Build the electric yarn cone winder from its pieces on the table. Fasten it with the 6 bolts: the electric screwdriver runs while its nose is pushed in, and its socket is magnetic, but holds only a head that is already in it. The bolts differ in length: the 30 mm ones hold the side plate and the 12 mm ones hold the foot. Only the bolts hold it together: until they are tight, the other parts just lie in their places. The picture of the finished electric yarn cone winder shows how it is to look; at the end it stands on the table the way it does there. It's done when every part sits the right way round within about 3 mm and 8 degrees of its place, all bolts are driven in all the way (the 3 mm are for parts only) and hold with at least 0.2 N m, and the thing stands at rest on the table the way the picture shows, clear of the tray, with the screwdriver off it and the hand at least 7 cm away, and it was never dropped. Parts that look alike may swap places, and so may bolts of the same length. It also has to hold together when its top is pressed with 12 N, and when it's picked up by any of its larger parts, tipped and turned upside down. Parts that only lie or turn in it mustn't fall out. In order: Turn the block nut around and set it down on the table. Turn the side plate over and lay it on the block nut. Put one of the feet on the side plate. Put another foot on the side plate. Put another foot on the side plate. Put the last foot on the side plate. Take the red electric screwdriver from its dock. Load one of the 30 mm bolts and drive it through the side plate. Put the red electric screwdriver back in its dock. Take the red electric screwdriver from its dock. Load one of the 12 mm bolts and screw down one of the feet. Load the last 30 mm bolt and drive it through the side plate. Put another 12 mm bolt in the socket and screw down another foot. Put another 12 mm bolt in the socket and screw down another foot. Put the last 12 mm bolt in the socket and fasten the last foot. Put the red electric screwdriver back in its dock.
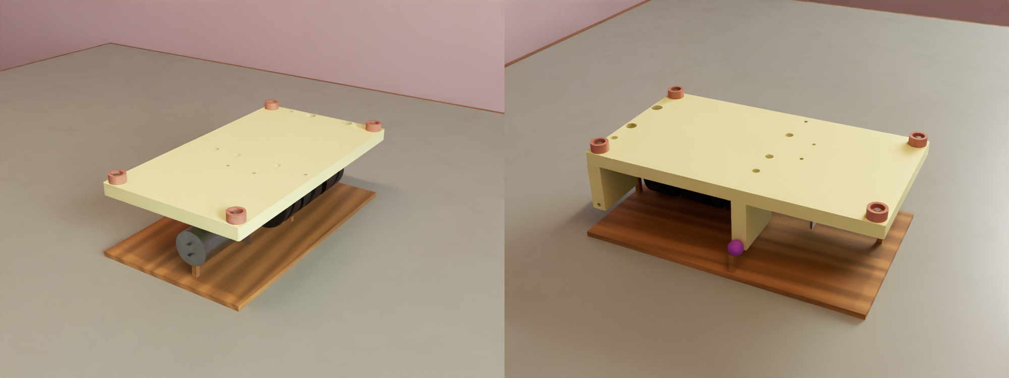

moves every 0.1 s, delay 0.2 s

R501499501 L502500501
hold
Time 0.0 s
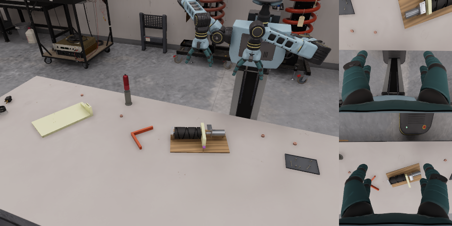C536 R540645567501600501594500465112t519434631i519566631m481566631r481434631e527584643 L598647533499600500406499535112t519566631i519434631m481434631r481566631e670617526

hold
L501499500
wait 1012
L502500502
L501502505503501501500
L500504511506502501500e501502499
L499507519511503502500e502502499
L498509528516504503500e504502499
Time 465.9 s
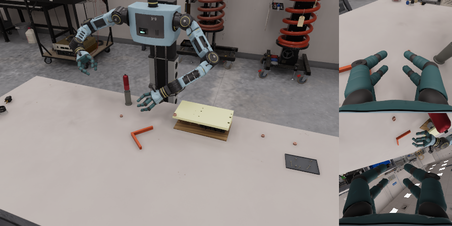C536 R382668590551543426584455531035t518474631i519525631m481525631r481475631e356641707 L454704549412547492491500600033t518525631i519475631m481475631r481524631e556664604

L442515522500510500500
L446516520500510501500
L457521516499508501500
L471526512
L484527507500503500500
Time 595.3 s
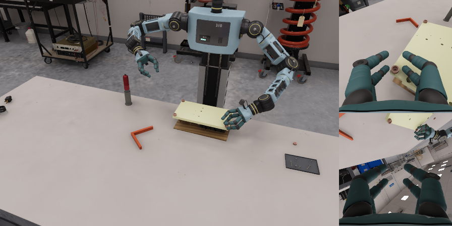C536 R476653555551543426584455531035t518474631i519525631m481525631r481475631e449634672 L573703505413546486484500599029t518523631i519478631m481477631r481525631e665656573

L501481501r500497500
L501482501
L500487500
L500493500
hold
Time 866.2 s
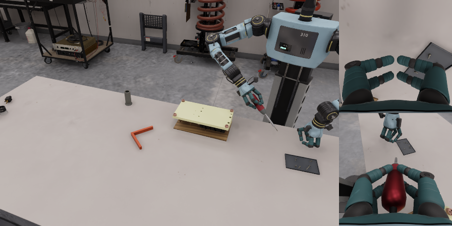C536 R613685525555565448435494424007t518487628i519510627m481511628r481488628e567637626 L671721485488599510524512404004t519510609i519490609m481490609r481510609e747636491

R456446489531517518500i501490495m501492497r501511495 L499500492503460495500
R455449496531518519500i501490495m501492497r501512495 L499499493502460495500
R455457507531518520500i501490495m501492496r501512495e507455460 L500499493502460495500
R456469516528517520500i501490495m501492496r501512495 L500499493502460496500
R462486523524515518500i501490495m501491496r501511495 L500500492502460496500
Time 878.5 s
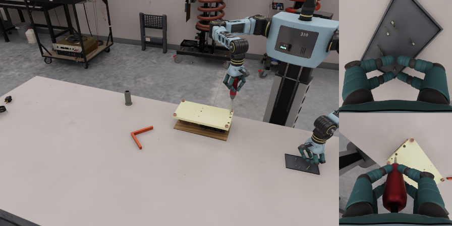C536 R581665529504600498409503458007t519487628i519510628m481511628r481488628e568615605 L668730464497600499469500595004t519510609i519490609m481490609r481510609e736645492

Ri502490495m502491496r502512494
Ri502490495m502491496r502512494
Rt499504499i502490495m502491496r502512494
R501499499i502490495m502491496r502512494
R502500496i502490495m502491496r502512494
R503502494i502490495m502491496r502512494
R504504494i502490495m502491496r502512494
R504506496i502490495m502491496r502512494e503500493
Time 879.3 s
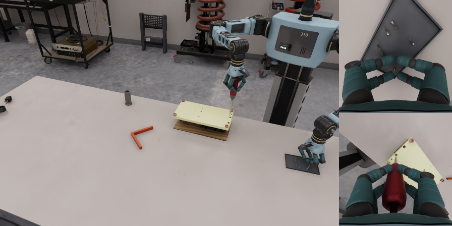C536 R582665527504600498409503458007t518487628i519510628m481511628r481488628e568615604 L668730464497600499469500595004t519510609i519490609m481490609r481510609e736645492

R503508498i502490495m502491496r502512494
R502507500i502490495m502491496r502512494
R501505501i502490495m502491496r502512494
Ri502490495m502491496r502512494
Ri502490495m502491496r502512494
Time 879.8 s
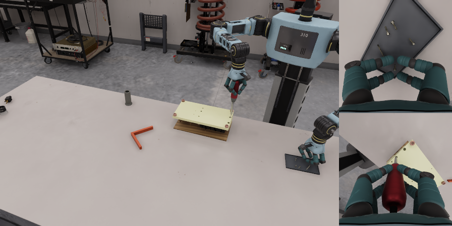C536 R583668526504600498409503458007t518487628i519510628m481511628r481488628e569615603 L668730464497600499469500595004t519510609i519490609m481490609r481510609e736646492

Ri502490495m502491496r502512494
Ri502490495m502491496r502512494
Ri502490495m502491496r502512494
Ri502490495m502491496r502512494
Ri502490495m502491496r502512494
Ri502490495m502491496r502512494
Ri502490495m502491495r502512494
Ri502490495m502491495r502512494
Ri502490495m502491496r502512494
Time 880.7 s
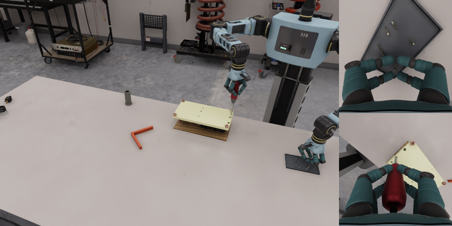C536 R583669526504600498409503458007t518487628i519510628m481511628r481488628e569616603 L668730464497600499469500595004t519510609i519490609m481490609r481510609e736646492

Ri502490495m502491496r502512494
Ri502490495m502491496r502512494
Ri502490495m502491496r502512494
Ri502490495m502491496r502512494
Ri502490496m502491497r502512495
Ri502490496m502491497r502512495
Ri502490495m502491496r502512494
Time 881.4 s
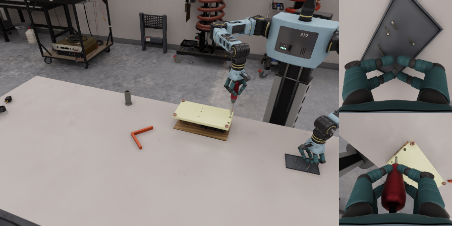C536 R583669526504600498409503458007t518487628i519510628m481511628r481488628e569616603 L668730464497600499469500595004t519510609i519490609m481490609r481510609e736646492

Ri502490495m502491496r502512494
Ri502490495m502491496r502512494
Rt500505498i502490495m502491496r502512494
Ri502490495m502491496r502512494
Ri502490496m502491496r502512494
Rt499505498i502490495m502491496r502512494
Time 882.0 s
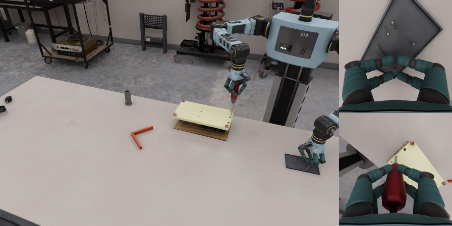C536 R583669526504600498409503458007t519487628i519510628m481511628r481488628e569616603 L668730464497600499469500595004t519510609i519490609m481490609r481510609e736646492

Ri502490495m502491496r502512494
Ri502490495m502491496r502512494
Ri502490495m502491496r502512494
Ri502490495m502491496r502512494
Ri502490495m502491496r502512494
Ri502490495m502491496r502512494
Ri502490495m502491496r502512494
Ri502490495m502491496r502512494
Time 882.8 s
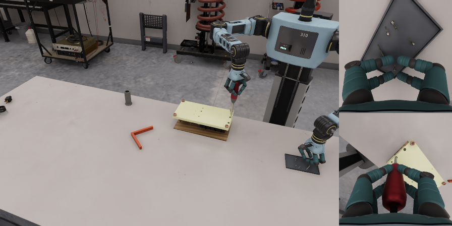C536 R583669526504600498409503458007t519487628i519510628m481511628r481488628e569616603 L668730464497600499469500595004t519510609i519490609m481490609r481510609e736646492

Ri502490495m502491496r502512494
Ri502490495m502491496r502512494
Ri502490495m502491496r502512494
Ri502490495m502491495r502512494
Ri502490495m502491495r502512494
Ri502490495m502491496r502512494
Ri502490495m502491496r502512494
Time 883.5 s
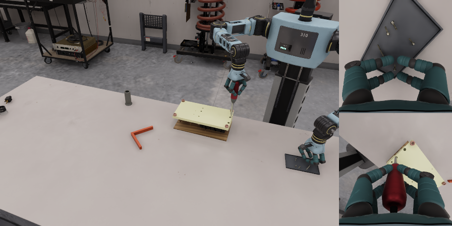C536 R583669526504600498409503458007t519487628i519510628m481511628r481488628e569616603 L668730464497600499469500595004t519510609i519490609m481490609r481510609e736646492

Ri502490495m502491496r502512494
R500499501i502490495m502491496r502512494
R500500502i502490495m502491496r502512494
R499500502i502490495m502491496r502512494
R499501502i502490495m502491496r502512494
R500501502i502490495m502491496r502512494
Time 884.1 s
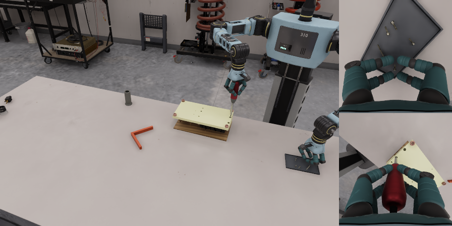C536 R583669526504600498409503458007t519487628i519510628m481511628r481488628e569616603 L668730464497600499469500595004t519510609i519490609m481490609r481510609e736646492

R500501502i502490495m502491496r502512494
R500501501i502490495m502491496r502512494
R500501501i502490495m502491496r502512494
R501501501i502490495m502491496r502512494
R501501502i502490495m502491496r502512494
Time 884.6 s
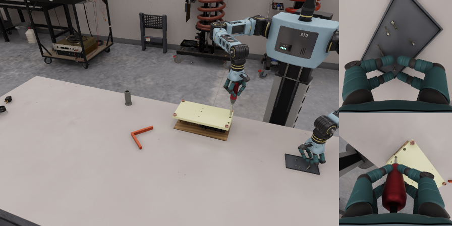C536 R582670526504600498409503458007t519487628i519510628m481511628r481488628e569616603 L668730464497600499469500595004t519510609i519490609m481490609r481510609e736646492

Ri502490495m502491496r502511495
Ri502490495m502491496r502511495
Ri502490496m502491496r502511495
Ri502490496m502491496r502511495
Ri502490496m502491496r502511495
Ri502490495m502491496r502512494
Ri502490495m502491496r502512494
Ri502490495m502491496r502512494
Ri502490495m502491496r502511495
Ri502490495m502491496r502511495
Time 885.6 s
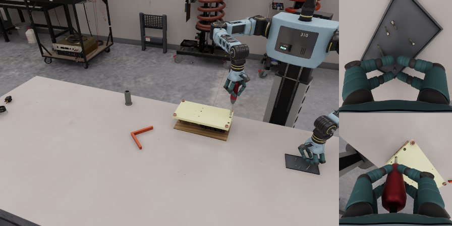C536 R582670526504600498409503458007t519488628i519510627m481511628r481488628e569616603 L668730464497600499469500595004t519510609i519490609m481490609r481510609e736646492

R500500501i502490496m502491496r502511495
R500498501i502490496m502491496r502511495
R500496501i502490496m502491496r502511495
Ri502490495m502491496r502512495
R501496501i502490495m502491496r502512495
Ri502490495m502491496r502512495
Ri502490495m502491496r502512494
Ri502490495m502491496r502512494
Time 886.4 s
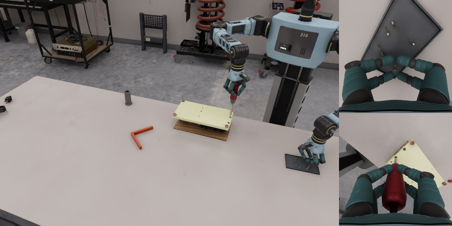C536 R582670526504600498409503458007t519488628i519510628m481511628r481488628e569616603 L668730464497600499469500595004t519510609i519490609m481490609r481510609e736646492

Ri502490495m502491496r502512494
Ri502490495m502491496r502512494
Ri502490495m502491496r502512494
Ri502490495m502491496r502512495
Ri502490495m502491496r502512495
Ri502490495m502491496r502512495
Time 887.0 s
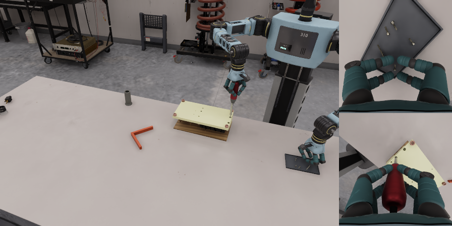C536 R582669526504600498409503458007t519488628i519510628m481511628r481488628e569616603 L668730464497600499469500595004t519510609i519490609m481490609r481510609e736646492

Ri502490495m502491496r502512494
Ri502490495m502491496r502512494
Ri502490495m502491496r502512494
Ri502490495m502491496r502512494
Ri502490495m502491496r502512494
Ri502490495m502491496r502512494
Ri502490495m502491496r502512494
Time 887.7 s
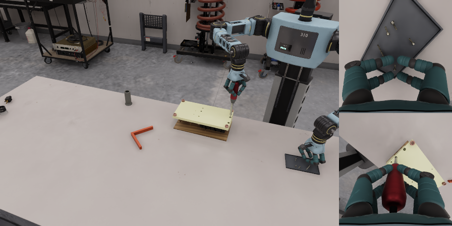C536 R582669526504600498409503458007t519488628i519510628m481511628r481488628e569616603 L668730464497600499469500595004t519510609i519490609m481490609r481510609e736646492

Ri502490495m502491496r502512495
Ri502490495m502491496r502512495
Ri502490495m502491496r502512494
Ri502490495m502492496r502512494
Ri502490495m502492496r502512494
Ri502490495m502491496r502512494
Ri502490495m502491496r502512495
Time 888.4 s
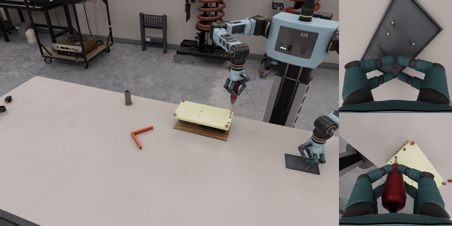C536 R582669526504600498409503458007t519488628i519510628m481511628r481488628e569616603 L668730464497600499469500595004t519510609i519490609m481490609r481510609e736646492

Ri502490495m502491496r502512495
Ri502490495m502491496r502512495
Ri502490495m502491496r502512494
Ri502490495m502491496r502512494
Ri502490495m502491496r502512494
Ri502490495m502491496r502512494
Ri501490495m502491496r502512494
Ri501490496m502491497r501512495
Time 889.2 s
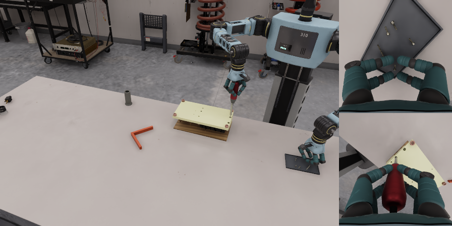C536 R582669526504600498409503458007t519488628i519511628m481511628r481488628e569616603 L668730464497600499469500595004t519510609i519490609m481490609r481510609e736646492

Ri501490495m502491496r501511495
Ri501490495m502491496r501511495
Ri501490495m502491496r501512495
Ri501490495m502491496r501512494
Ri501490495m502491496r501512494
Ri501490495m501491496r501512494
R501499501i501490495m501491496r501512494
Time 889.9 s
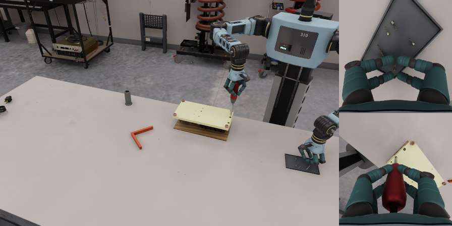C536 R582669526504600498409503458007t519488628i519511628m481511628r481488628e569616603 L668730464497600499469500595004t519510609i519490609m481490609r481510609e736646492

R501500501i501490495m501491496r501512494
Ri501490495m501491496r501512494
R500501501i501490495m501491496r501512495
R500501502i501490495m501491496r501512495
R500502502i501490495m501491496r501512495
R501502502i501490495m501491496r501512494
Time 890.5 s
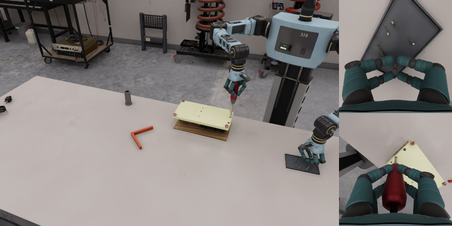C536 R582670526504600498409503458007t519488628i519511628m481511628r481488628e569616603 L668730464497600499469500595004t519510609i519490609m481490609r481510609e736646492

Ri501490495m501491496r501512494
Ri501490496m501491496r501512495
Ri501490496m501491496r501511495
Ri501490496m501491496r501511495
Ri501490496m501491496r501511495
Ri501490496m501491496r501512495
Ri501490496m501491496r501512495
Ri501490495m501491496r501511494
Ri501490495m501491496r501512494
Ri501490495m501491496r501512494
Ri501490496m501491496r501511495
R500500501i501490496m501492496r501511495
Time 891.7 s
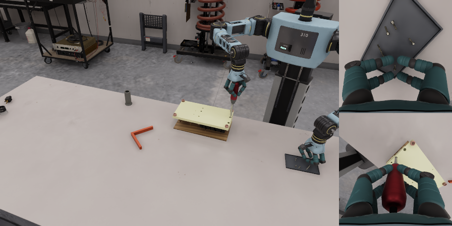C536 R583670526504600498409503458007t519488628i519510627m481511628r481488628e569617603 L668730464497600499469500595004t519510609i519490609m481490609r481510609e736646492

R500497501i501490496m501492496r501511495
R500496501i501490496m501492496r501512495
Ri501490495m501491496r501511495
Ri501490495m501491496r501511495
Ri501490495m501491496r501511495
Ri501490495m501491496r501512495
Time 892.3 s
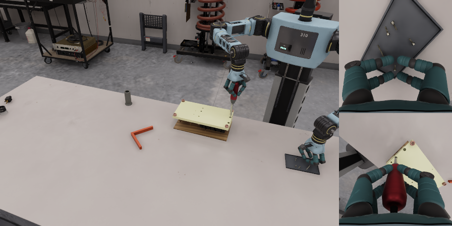C536 R582670526504600498409503458007t519488628i519511628m481511628r481488628e569616603 L668730464497600499469500595004t519510609i519490609m481490609r481510609e736646492

Ri501490495m501491496r501512495
Ri501490495m501491496r501511495
Ri501490495m501491496r501512495
Ri501490496m501491497r501512495
Ri501490496m501491497r501512495
Ri501490495m501491496r501512495
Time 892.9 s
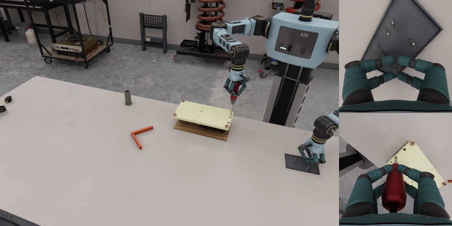C536 R582670526504600498409503458007t519488628i519511628m481511628r481488628e569616603 L668730464497600499469500595004t519510609i519490609m481490609r481510609e736646492

Ri501490495m501491496r501511495
Ri501490495m501491496r501511495
Ri501490495m501491496r501512494
Ri501490495m501491496r501512494
Ri501490495m501491496r501512495
Ri501490495m501491496r501512495
Ri501490495m501491496r501512495
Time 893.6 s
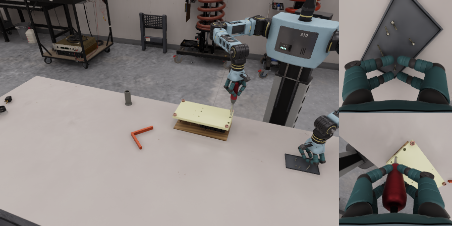C536 R582670526504600498409503458007t519488628i519511628m481511628r481488628e569616603 L668730464497600499469500595004t519510609i519490609m481490609r481510609e736646492

Ri501490495m501491496r501512494
Ri501490495m501491496r501512494
Ri501490495m501491496r501512494
Ri501490495m501491495r501512494
Ri501490495m501491495r501512494
Ri501490496m501491496r501512495
Ri501490495m501491496r501511494
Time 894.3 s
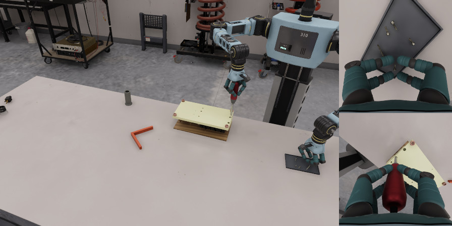C536 R582670526504600498409503458007t519488628i519511628m481511628r481488628e569616603 L668730464497600499469500595004t519510609i519490609m481490609r481510609e736646492

Ri501490495m501491496r501511494
Ri501490495m501491496r501511494
Ri501490495m501491496r501511495
Ri501490495m501491496r501511495
Ri501490495m501491496r501511495
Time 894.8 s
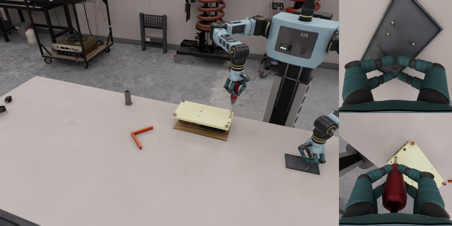C536 R582670526504600498409503458007t519488628i519511628m481511628r481488628e569616603 L668730464497600499469500595004t519510609i519490609m481490609r481510609e736646492

Ri501490495m501491496r501511495
Ri501490495m501491496r501511495
Ri501490495m501491496r501511495
Ri501490495m501491496r501511495
Ri501490495m501491496r501511495
Ri501490495m501491496r501511495
Ri501490495m501491496r501511495
Ri501490495m501491496r501511495
Ri501490495m501491496r501511495
Ri501490495m501491496r501511495
Ri501490495m501491496r501511495
Ri501490495m501491496r501511495
R500498502i501490495m501491496r501511495
R500499503i501490495m501491496r501511495
R499499503i501490495m501491496r501511495
R500500503i501490495m501491496r501511495
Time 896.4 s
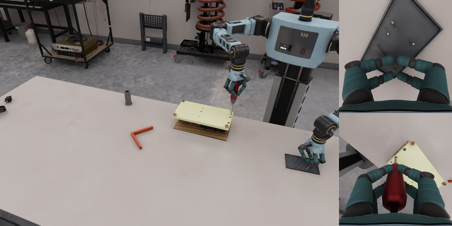C536 R582670526504600498409503458007t519488628i519511628m481511628r481488628e569616603 L668730464497600499469500595004t519510609i519490609m481490609r481510609e736646492

R500500502i501490495m501491496r501511495
R500501501i501490495m501491496r501511495
Ri501490495m501491496r501511495
R500501501i501490495m501491496r501511495
Ri501490495m501491496r501511495
